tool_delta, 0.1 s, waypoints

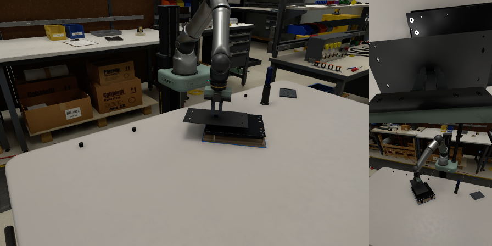R 143 485 1029, 0 100 1, 98 1 -18, 18. Base. Camera 576, 0 46 89, 100 -1 0

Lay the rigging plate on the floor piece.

R500499498500500500482 B500500500
